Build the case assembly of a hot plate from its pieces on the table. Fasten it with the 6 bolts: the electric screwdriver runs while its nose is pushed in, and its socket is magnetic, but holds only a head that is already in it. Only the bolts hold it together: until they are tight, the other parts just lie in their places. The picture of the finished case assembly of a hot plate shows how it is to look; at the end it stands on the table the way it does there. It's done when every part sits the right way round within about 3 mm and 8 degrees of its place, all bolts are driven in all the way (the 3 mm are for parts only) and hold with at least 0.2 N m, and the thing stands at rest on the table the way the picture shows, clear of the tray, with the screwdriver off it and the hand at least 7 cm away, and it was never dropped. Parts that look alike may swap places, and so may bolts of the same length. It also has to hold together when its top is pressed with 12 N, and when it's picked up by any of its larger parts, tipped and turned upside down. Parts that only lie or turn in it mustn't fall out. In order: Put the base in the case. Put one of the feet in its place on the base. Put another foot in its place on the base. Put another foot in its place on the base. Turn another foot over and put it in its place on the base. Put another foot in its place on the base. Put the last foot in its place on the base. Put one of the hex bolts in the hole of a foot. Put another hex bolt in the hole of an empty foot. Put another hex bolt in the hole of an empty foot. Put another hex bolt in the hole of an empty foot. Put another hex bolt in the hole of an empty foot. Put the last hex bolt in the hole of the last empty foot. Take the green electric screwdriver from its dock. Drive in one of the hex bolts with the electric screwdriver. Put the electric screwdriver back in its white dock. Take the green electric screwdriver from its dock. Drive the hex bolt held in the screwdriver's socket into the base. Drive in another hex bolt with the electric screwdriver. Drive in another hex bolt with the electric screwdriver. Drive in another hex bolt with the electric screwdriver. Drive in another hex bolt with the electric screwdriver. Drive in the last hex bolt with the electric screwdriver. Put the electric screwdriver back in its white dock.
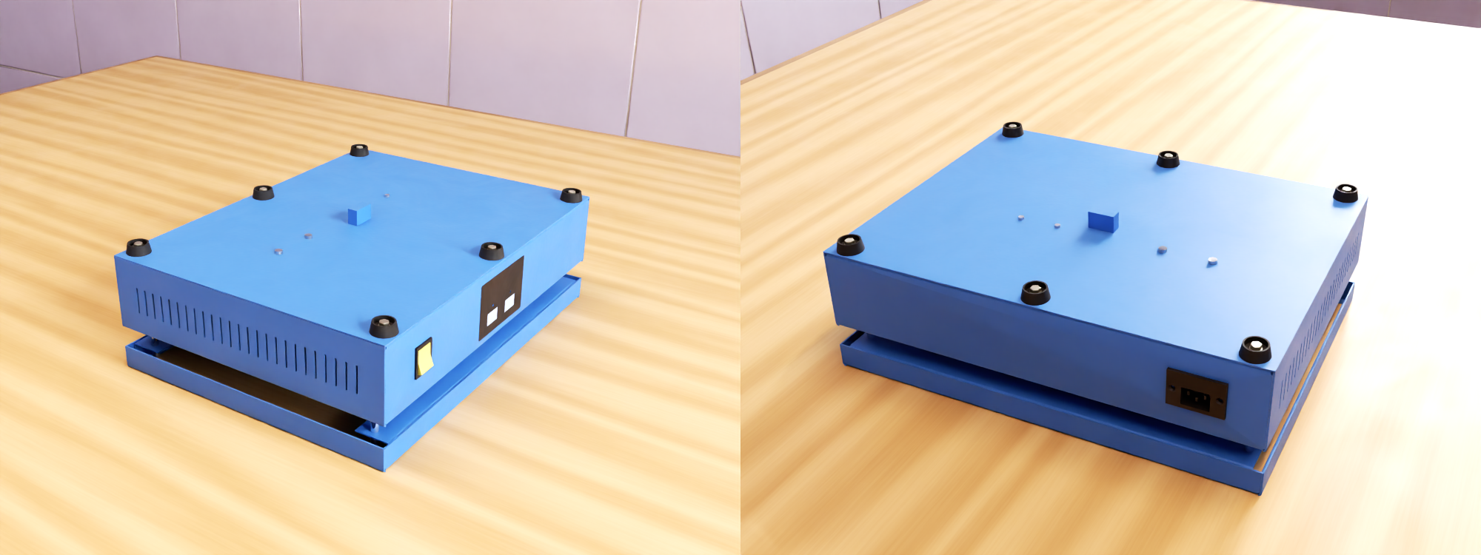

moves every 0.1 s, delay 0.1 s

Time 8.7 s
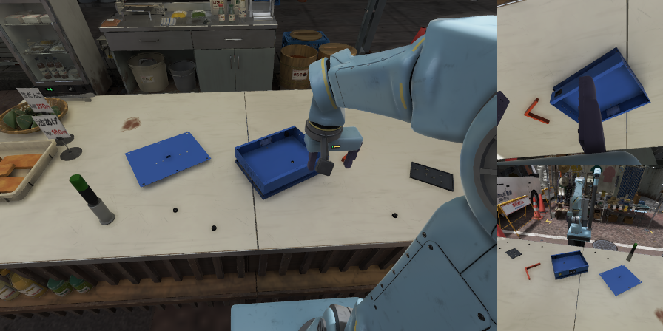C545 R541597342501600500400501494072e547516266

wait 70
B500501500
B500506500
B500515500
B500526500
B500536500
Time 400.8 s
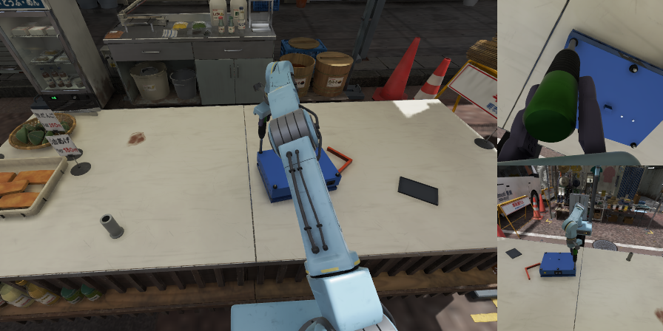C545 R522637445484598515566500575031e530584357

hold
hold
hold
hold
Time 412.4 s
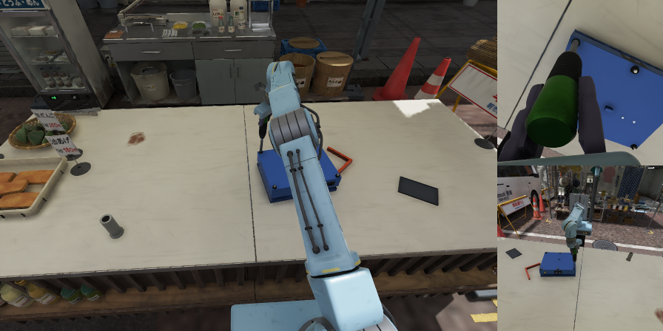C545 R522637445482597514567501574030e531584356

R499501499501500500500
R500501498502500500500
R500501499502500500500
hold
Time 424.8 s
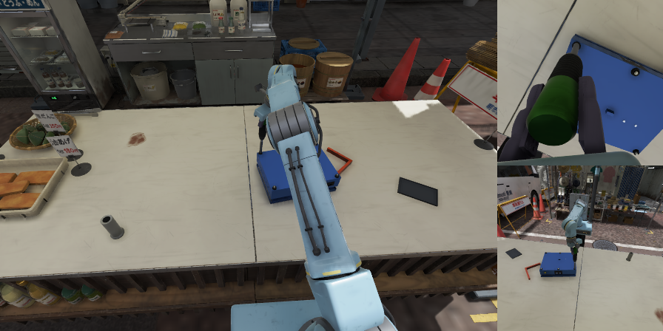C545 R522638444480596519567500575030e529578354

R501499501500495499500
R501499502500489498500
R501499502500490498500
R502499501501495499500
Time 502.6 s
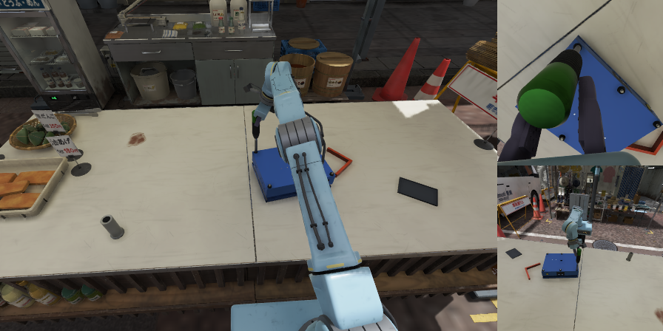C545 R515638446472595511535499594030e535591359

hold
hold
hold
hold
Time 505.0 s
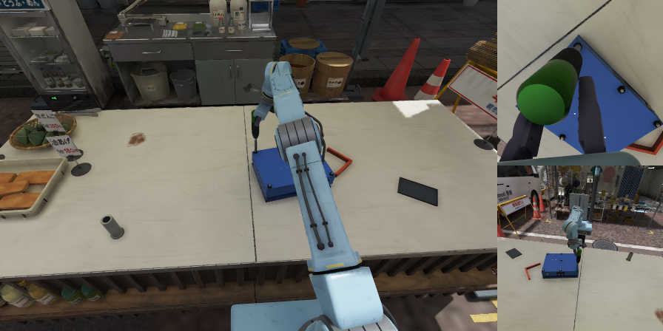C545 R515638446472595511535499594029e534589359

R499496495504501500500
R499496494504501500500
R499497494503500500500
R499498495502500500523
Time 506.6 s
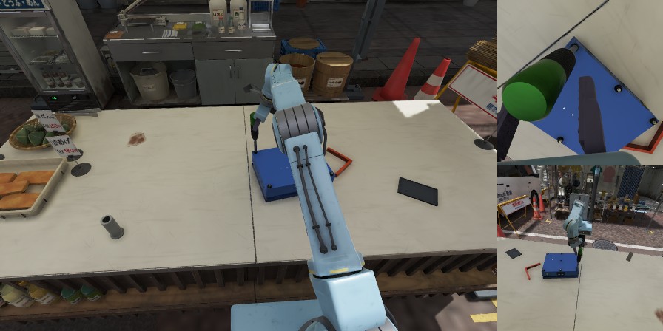C545 R515637445473595518536493593052e532579354

hold
hold
hold
hold
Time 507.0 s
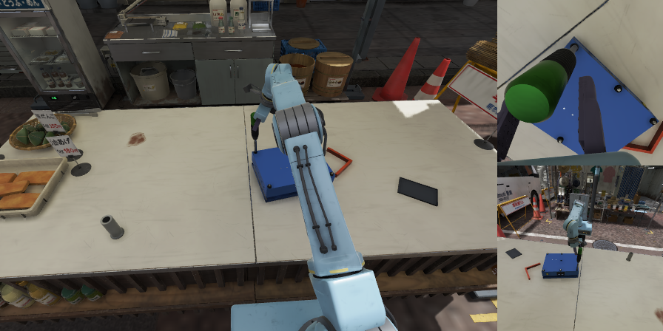C545 R515637445473595518536493593052e532579354

hold
hold
hold
hold
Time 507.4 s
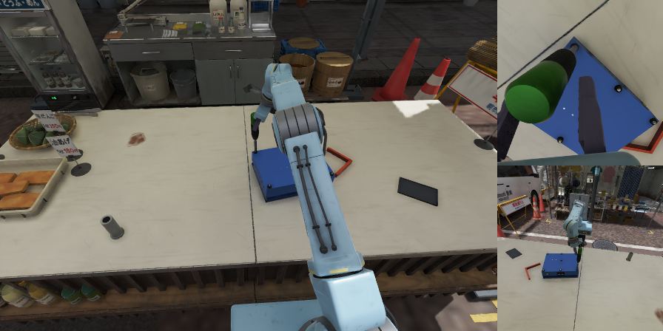C545 R515637445473595518536493593052e532579354

hold
hold
hold
hold
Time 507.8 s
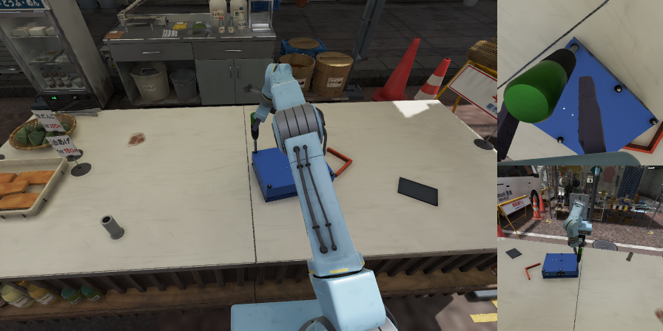C545 R515637445473595518536493593052e532579354

hold
hold
hold
hold
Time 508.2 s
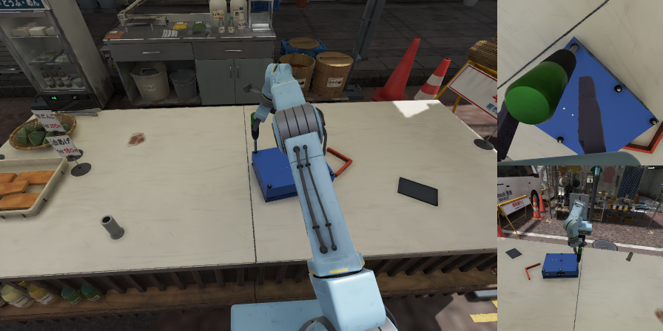C545 R515637445473595518536493593052e532579354

hold
hold
hold
hold
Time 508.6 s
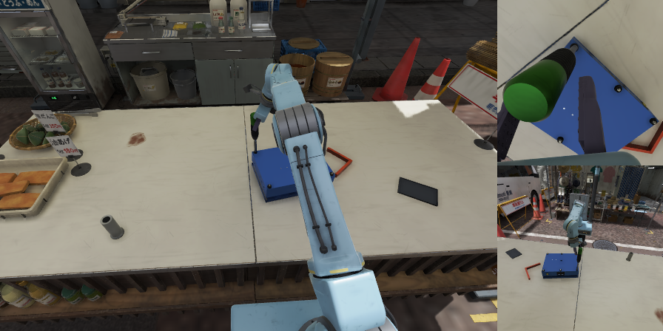C545 R515637445473595518536493593052e532579354

hold
hold
hold
hold
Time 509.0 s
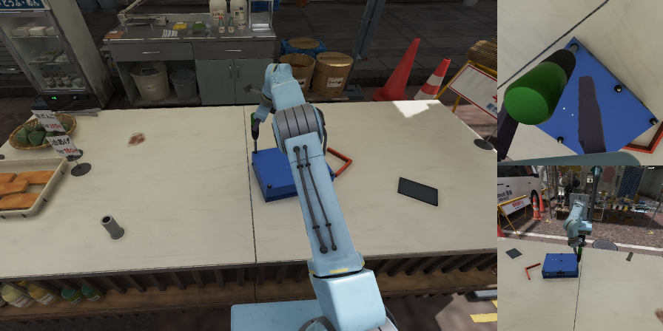C545 R515637445473595518536493593052e532579354

hold
hold
hold
hold
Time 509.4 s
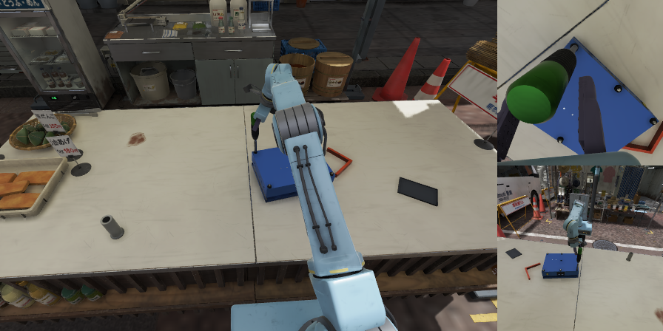C545 R515637445473595518536493593052e532579354

hold
hold
hold
hold
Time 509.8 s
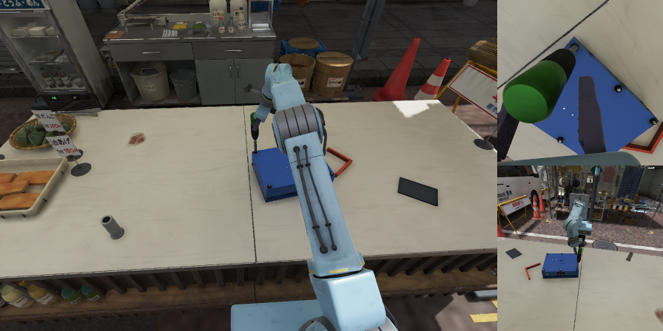C545 R515637445473595518536493593052e532579354

hold
hold
hold
hold
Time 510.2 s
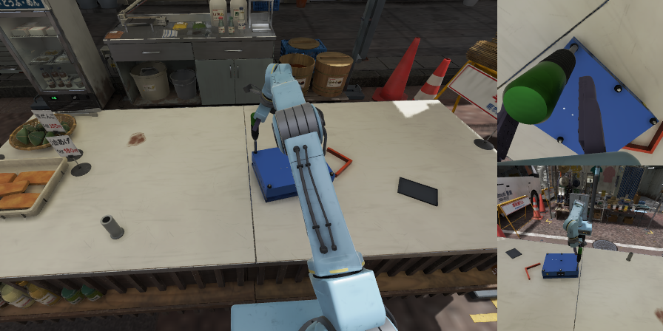C545 R515637445473595518536493593052e532579354

hold
hold
hold
hold
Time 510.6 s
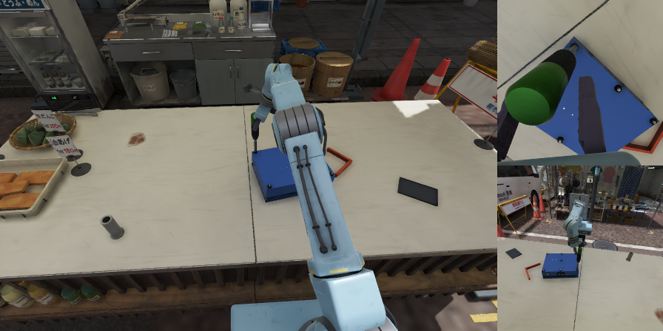C545 R515637445473595518536493593052e532579354

hold
R500500500500501500500
R499500501501503501500
R497502502501506501500
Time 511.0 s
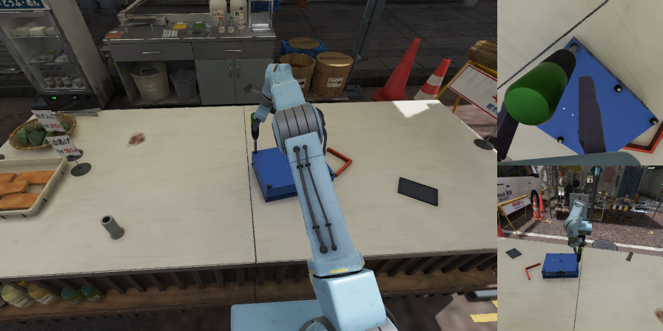C545 R515637445473594518537492593052e531578354

R495505503501509501500
R495506503502513501500
R496506502502518501500
R498504500502523502500
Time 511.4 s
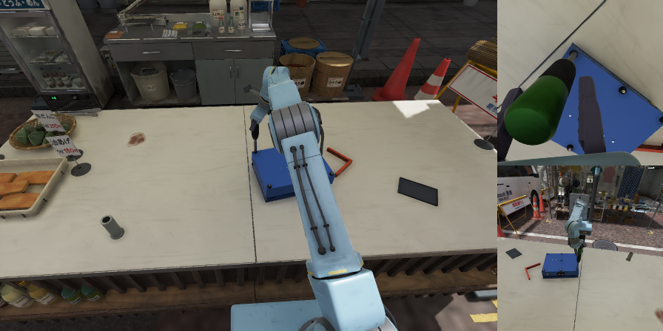C545 R514639446475593525552491585052e527576352

R501502497502527503500
R502500496502526502500
R502499497501519501500
R501501498500511501500
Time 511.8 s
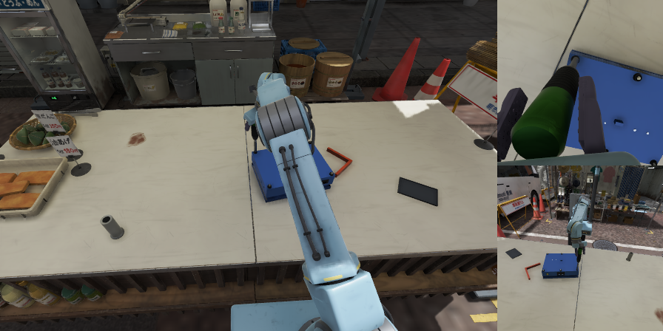C545 R514640445483592536579491560052e520571348

hold
R501500500500501500500
hold
R500500500
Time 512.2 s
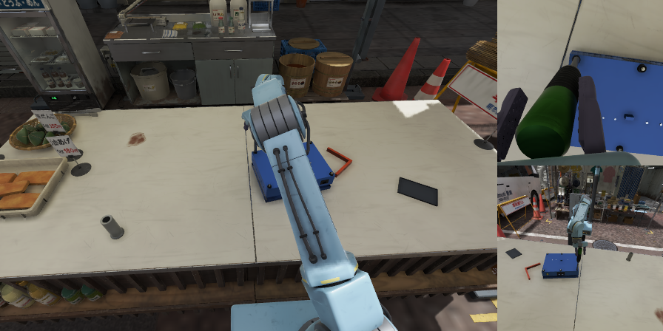C545 R514640445485592537583492555052e520571347

hold
hold
hold
hold
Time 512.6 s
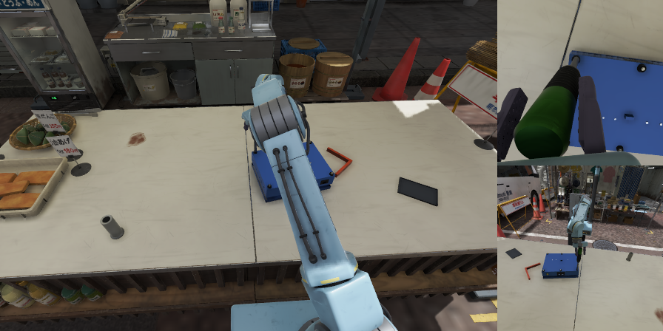C545 R514640445485592537583492555052e519571347

hold
hold
hold
hold
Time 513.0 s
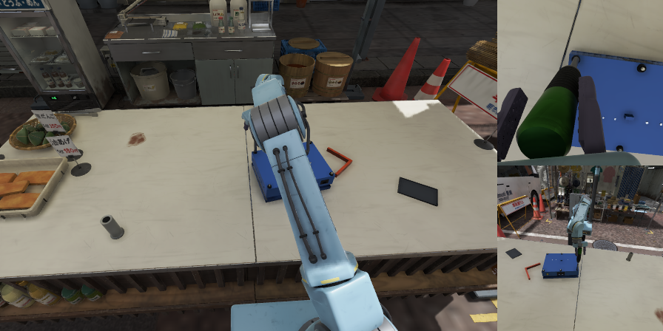C545 R514640445485592537583492555052e519571347

hold
hold
R500500500500500500460
R498500499500500500460
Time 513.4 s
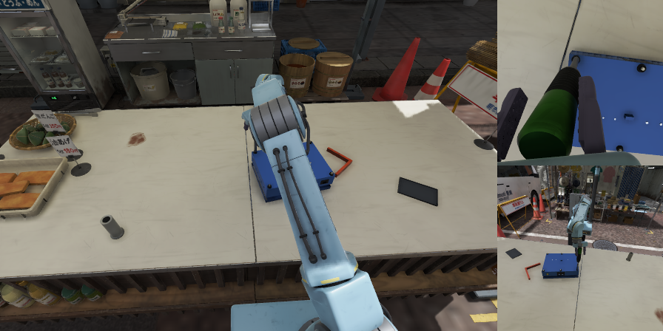C545 R514640445485592537583492555052e520571347

R497499498500500500460
R497499498500500500461
hold
hold
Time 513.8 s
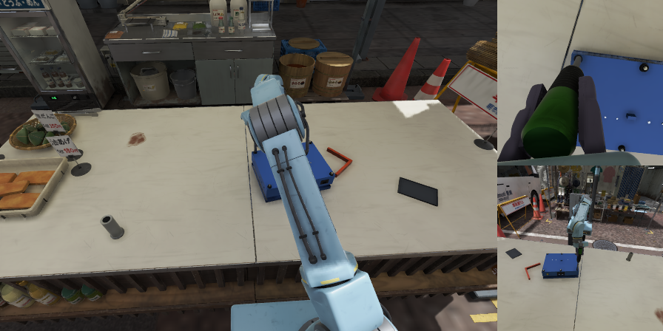C545 R513640444485592537583492555030e519570347

hold
R500498500
hold
R501499500
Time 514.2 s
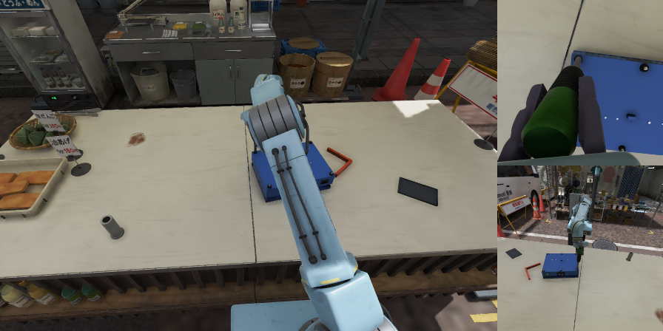C545 R513640444485592536583492555030e519570347

hold
R501498500
hold
hold
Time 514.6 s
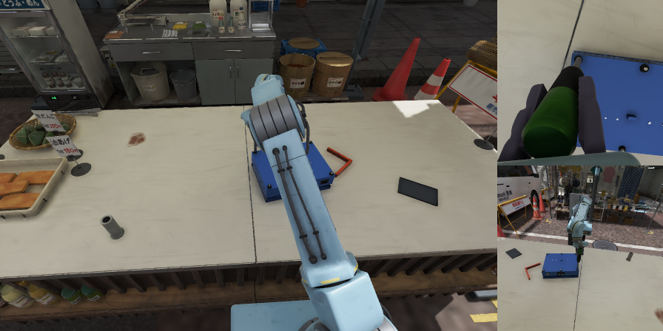C545 R513640444484592536583493555030e519570347

hold
hold
hold
hold
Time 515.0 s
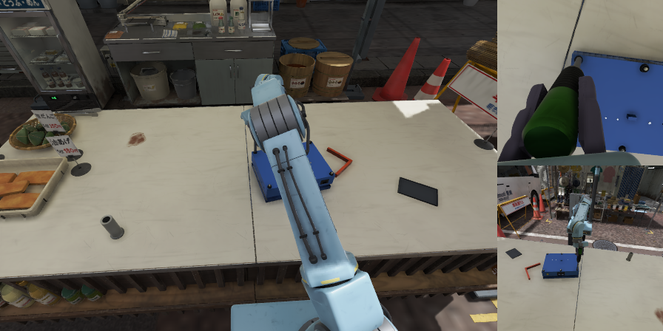C545 R513640444484592536583492555030e519570347

hold
R500499500
R500498502498500499500
R501498506495500501500
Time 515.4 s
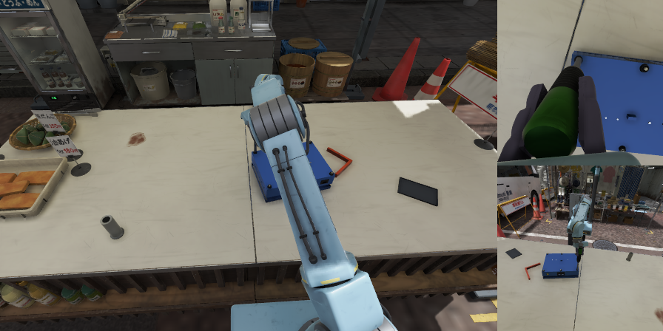C545 R513640444484592536583493555030e519571348

R503499508493500502500
R503500509492500502500
R503500509491500502500
R504500510491500504500
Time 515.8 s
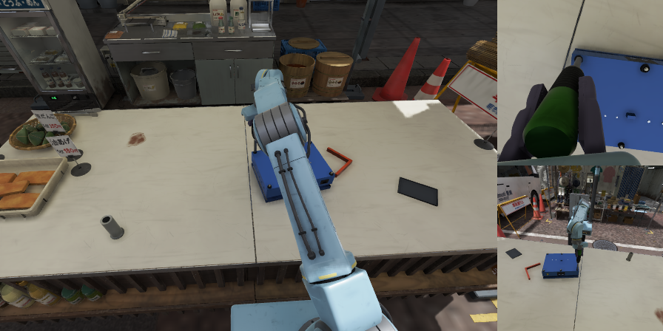C545 R514640448484595528583498555030e524582354

R505500508491501504500
R504502502491501504500
R503504496492500504500e530549516
hold
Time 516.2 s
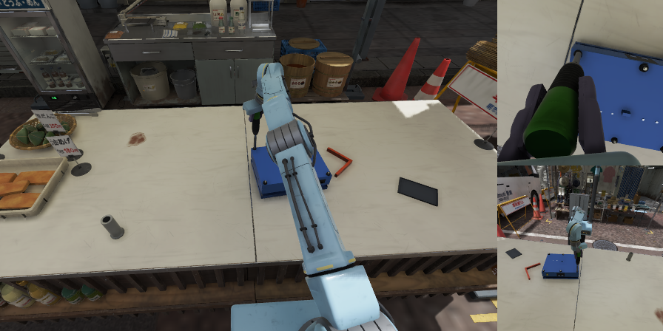C545 R514639453483596522584502554031e534601361

hold
hold
hold
hold
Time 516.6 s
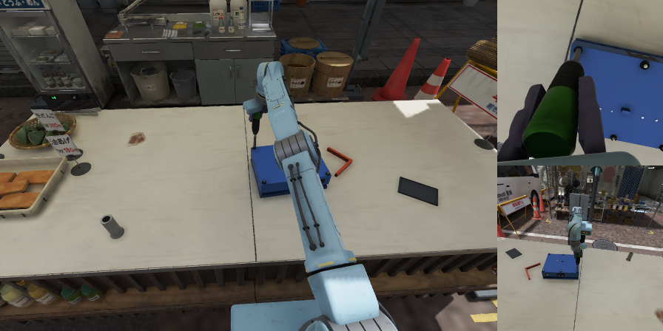C545 R515639452483596521584503554032e536603362

hold
hold
hold
R502502494
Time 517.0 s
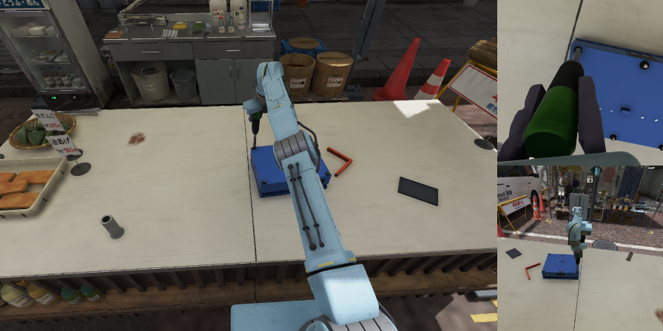C545 R515639452483596521584503554032e536603362

hold
hold
hold
hold
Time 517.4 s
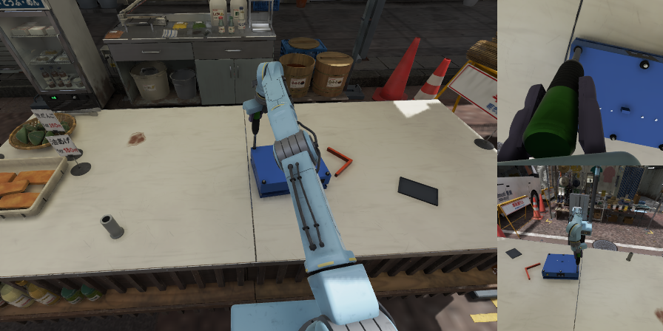C545 R515639452483596521584503554032e535603362

hold
hold
R502501494496500505500e494477496
R501502490496500506500
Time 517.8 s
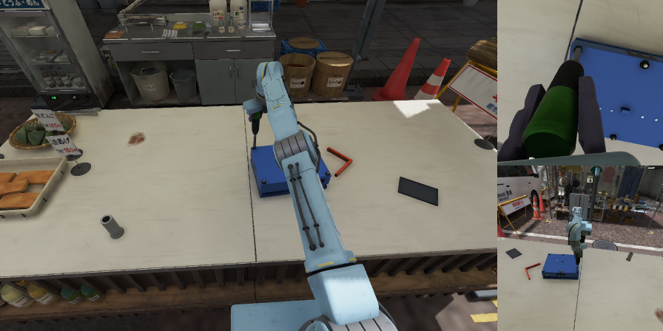C545 R514639452483596521584503554032e534600361

R500501488498500505500
R499501486500500504500
R499499490501500502500
R499499492
